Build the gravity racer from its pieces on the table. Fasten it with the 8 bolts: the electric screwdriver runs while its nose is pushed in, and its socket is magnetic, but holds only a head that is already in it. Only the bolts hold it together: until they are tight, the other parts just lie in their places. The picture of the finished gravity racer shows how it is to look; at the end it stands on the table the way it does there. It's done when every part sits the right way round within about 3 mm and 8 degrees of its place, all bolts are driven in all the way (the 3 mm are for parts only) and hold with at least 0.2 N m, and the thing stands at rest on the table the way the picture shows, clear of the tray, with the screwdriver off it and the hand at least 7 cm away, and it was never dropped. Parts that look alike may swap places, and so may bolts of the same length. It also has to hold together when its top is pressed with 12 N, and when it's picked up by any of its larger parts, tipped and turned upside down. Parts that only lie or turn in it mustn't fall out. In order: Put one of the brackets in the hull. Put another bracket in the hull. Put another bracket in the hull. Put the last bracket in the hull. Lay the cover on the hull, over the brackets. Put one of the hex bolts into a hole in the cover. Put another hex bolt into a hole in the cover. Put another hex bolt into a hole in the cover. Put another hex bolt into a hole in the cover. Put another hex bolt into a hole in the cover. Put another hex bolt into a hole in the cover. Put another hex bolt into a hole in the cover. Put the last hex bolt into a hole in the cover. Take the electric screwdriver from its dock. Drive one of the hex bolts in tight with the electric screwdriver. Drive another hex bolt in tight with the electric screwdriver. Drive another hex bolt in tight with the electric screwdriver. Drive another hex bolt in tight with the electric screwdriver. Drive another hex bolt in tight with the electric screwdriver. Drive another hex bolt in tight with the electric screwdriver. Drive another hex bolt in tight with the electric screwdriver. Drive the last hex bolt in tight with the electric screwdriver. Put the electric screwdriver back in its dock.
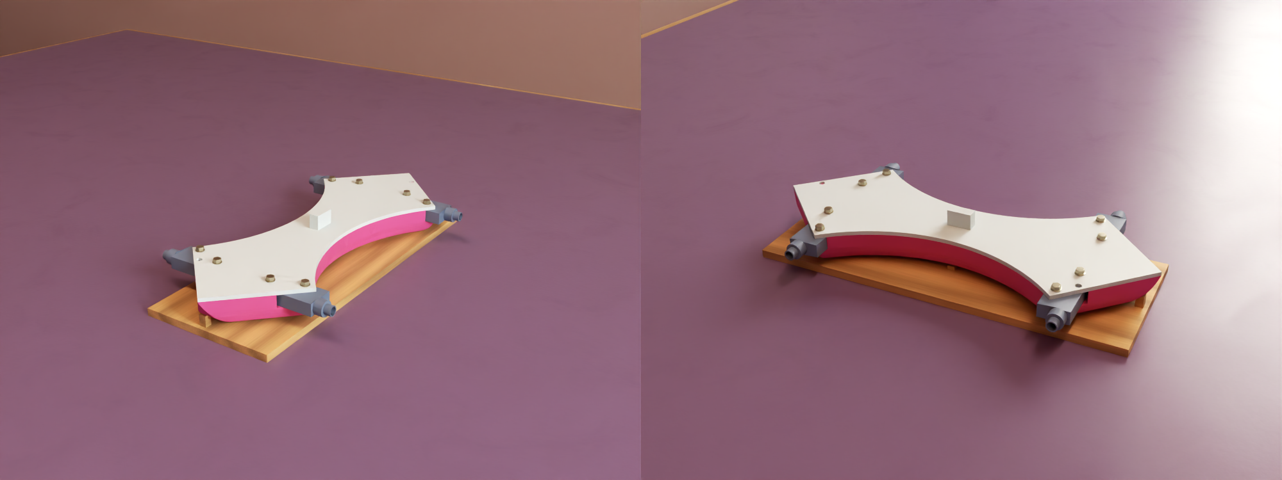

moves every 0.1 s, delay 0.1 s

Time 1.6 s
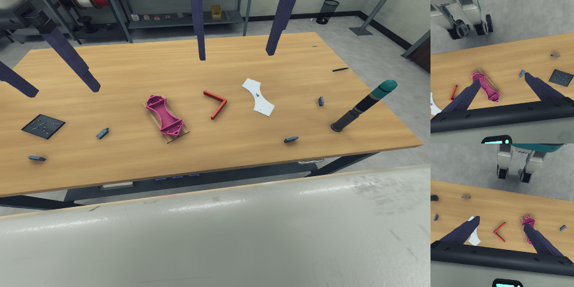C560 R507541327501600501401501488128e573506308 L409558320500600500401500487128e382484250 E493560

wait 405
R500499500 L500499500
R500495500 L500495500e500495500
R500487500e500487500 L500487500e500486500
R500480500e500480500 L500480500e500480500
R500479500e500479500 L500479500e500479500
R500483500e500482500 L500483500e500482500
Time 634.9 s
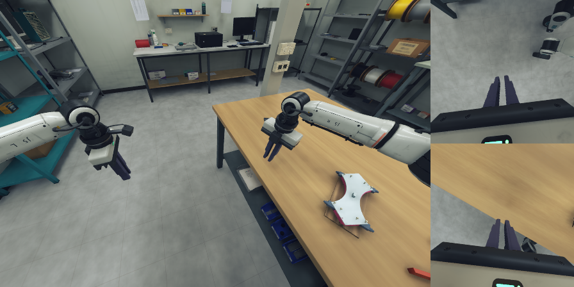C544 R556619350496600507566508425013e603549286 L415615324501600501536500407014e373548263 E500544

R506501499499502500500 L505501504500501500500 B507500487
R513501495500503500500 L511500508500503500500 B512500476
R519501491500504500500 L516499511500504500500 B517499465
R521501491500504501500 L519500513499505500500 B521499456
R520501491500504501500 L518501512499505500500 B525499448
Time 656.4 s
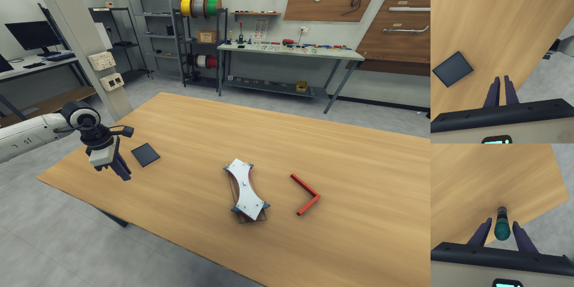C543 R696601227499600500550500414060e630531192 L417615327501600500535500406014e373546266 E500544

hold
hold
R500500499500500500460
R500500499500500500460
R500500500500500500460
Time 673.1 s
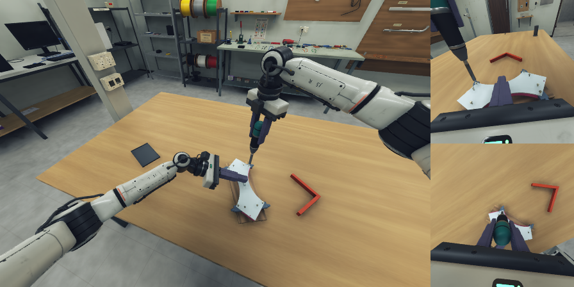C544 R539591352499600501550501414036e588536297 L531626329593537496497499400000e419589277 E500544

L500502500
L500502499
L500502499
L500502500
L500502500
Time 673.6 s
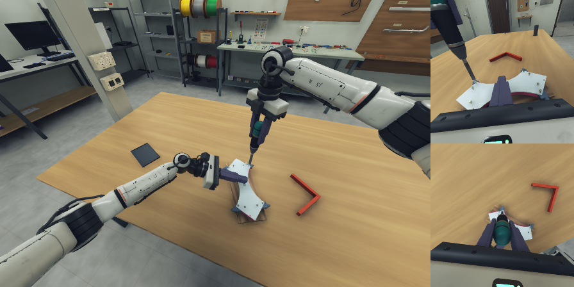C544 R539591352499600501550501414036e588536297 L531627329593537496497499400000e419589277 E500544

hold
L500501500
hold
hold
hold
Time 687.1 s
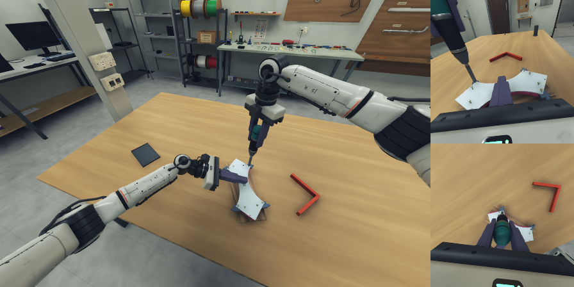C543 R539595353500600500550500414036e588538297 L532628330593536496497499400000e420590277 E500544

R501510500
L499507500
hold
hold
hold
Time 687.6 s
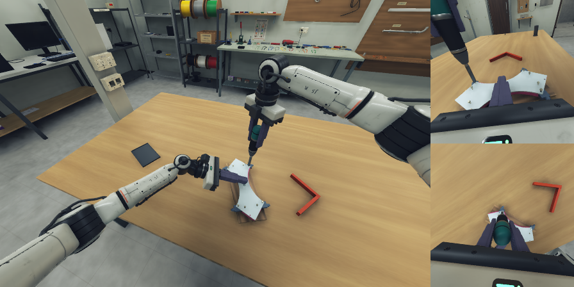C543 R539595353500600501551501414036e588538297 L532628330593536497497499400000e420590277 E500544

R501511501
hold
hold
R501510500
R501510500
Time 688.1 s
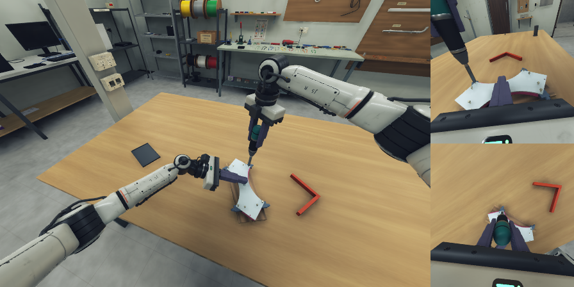C543 R539595353500600501550501414036e588538297 L532628330593536497497499400000e420590277 E500544

hold
hold
hold
hold
hold
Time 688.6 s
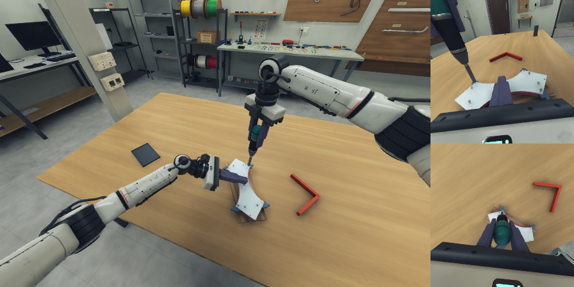C543 R539595353500600501551501414036e588538297 L532628330593536497497499400000e420590277 E500544

hold
hold
hold
hold
hold
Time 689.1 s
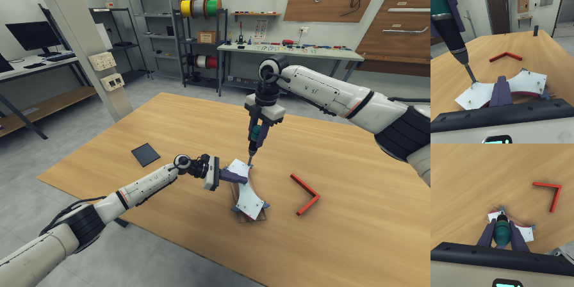C543 R539595353500600501551501414036e588538297 L532628330593536497497499400000e420590277 E500544

hold
hold
hold
hold
hold
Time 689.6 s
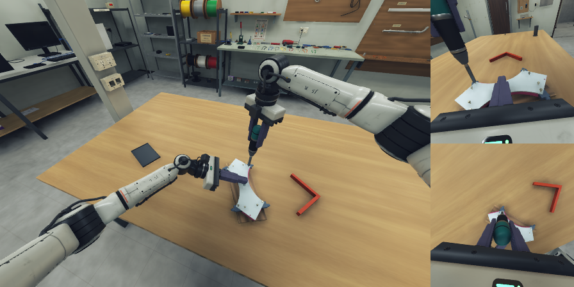C543 R539595353500600501550501414036e588538297 L532628330593536497497499400000e420590277 E500544

hold
hold
hold
hold
hold
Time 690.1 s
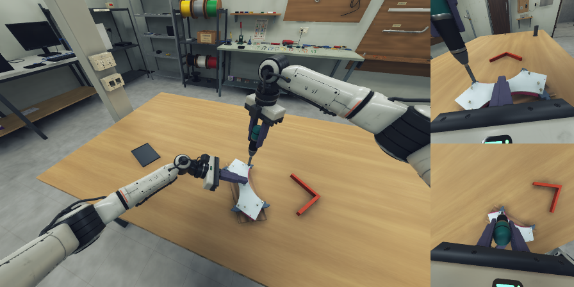C543 R539595353500600501550501414036e588538297 L532628330593536497497499400000e420590277 E500544

hold
hold
hold
hold
hold
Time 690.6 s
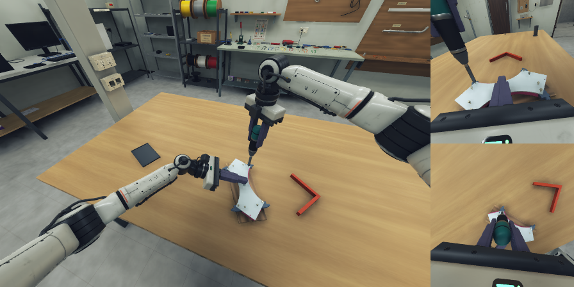C543 R539595353500600501550501414036e588538297 L532628330593536497497499400000e420590277 E500544

hold
hold
hold
hold
hold
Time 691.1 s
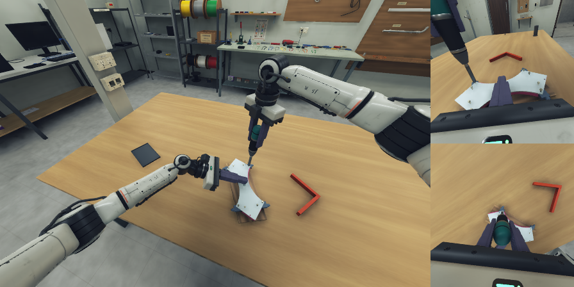C543 R539595353500600501551501414036e588538297 L532628330593536497497499400000e420590277 E500544

hold
hold
hold
hold
hold
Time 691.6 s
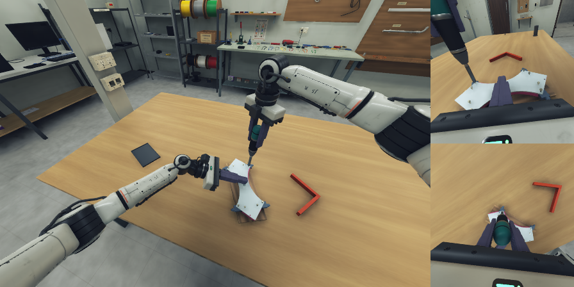C543 R539595353500600501550501414036e588538297 L532628330593536497497499400000e420590277 E500544

hold
hold
hold
hold
hold
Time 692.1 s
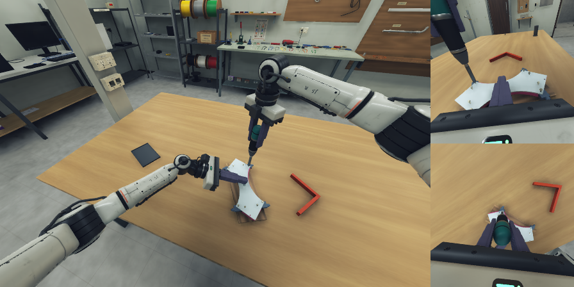C543 R539595353500600501550501414036e588538297 L532628330593536497497499400000e420590277 E500544

hold
hold
hold
hold
hold
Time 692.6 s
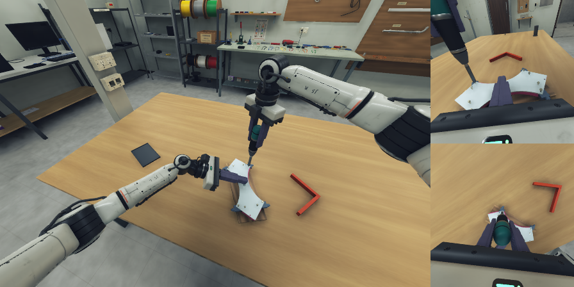C543 R539595353500600501551501414036e588538297 L532628330593536497497499400000e420590277 E500544

hold
hold
hold
hold
hold
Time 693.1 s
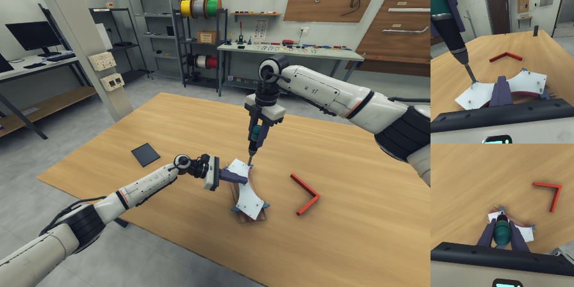C543 R539595353500600501551501414036e588538297 L532628330593536497497499400000e420590277 E500544

hold
hold
hold
hold
hold
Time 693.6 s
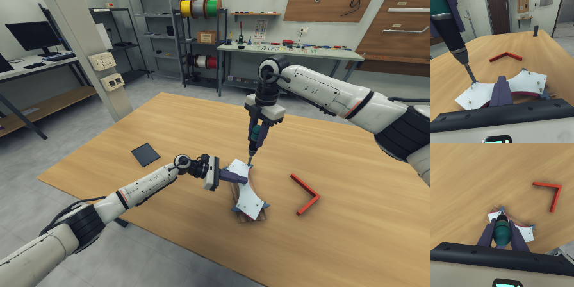C543 R539595353500600501551501414036e588538297 L532628330593536496497499400000e420590277 E500544

hold
hold
hold
hold
hold
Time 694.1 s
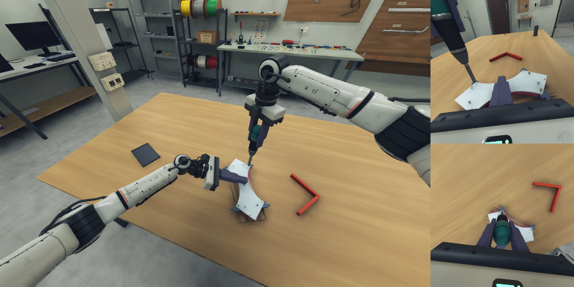C543 R539595353500600501551501414036e588538297 L532628330593536497497499400000e420590277 E500544

hold
hold
hold
hold
hold
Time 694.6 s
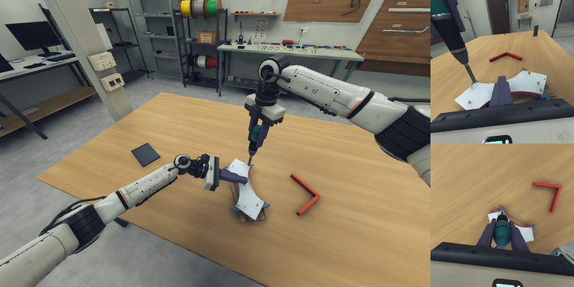C543 R539595353500600501551501414036e588538297 L532628330593536497497499400000e420590277 E500544

hold
hold
hold
hold
hold
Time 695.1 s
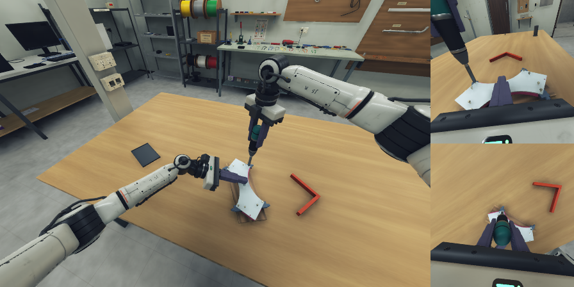C543 R539595353500600501550501414036e588538297 L532628330593536497497499400000e420590277 E500544

hold
R501507500
R501504500
R501501500
R501499501 L498506500
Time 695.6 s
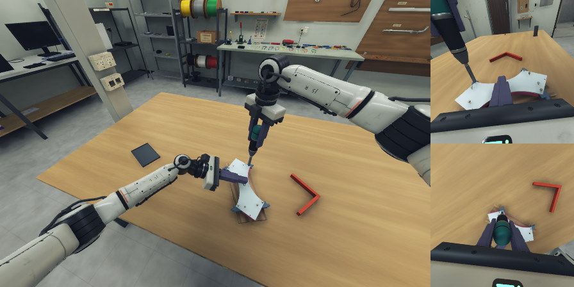C543 R539595353500600501551501414036e588538297 L532628330593536496496499400000e420590277 E500544

R501500501
R502501501
L499506500
hold
hold
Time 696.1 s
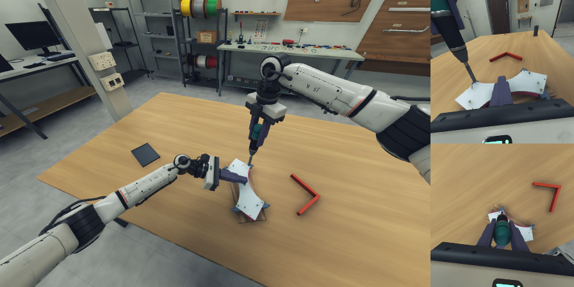C543 R539594353499600500550501414036e588538297 L532628330593536496497499400000e420590277 E500544

hold
hold
hold
hold
hold
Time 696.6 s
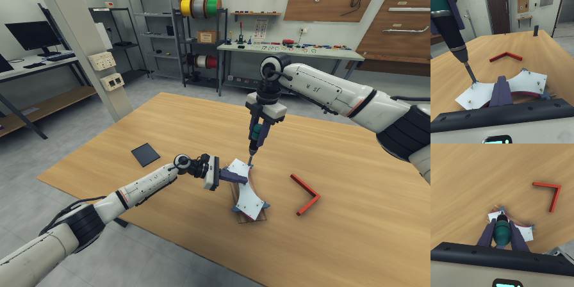C543 R539594353499600500550501414036e588538297 L532628330593536496497499400000e420590277 E500544

hold
hold
hold
hold
hold
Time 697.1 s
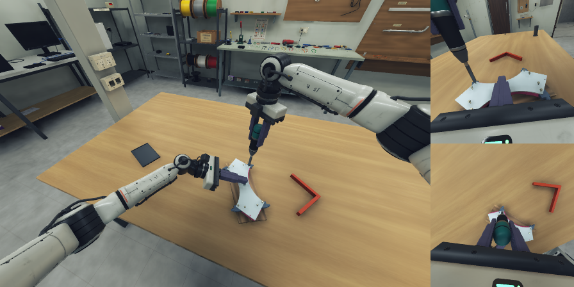C543 R539594353499600500550501414036e588538297 L532628330593536496497499400000e420590277 E500544

hold
hold
hold
hold
hold
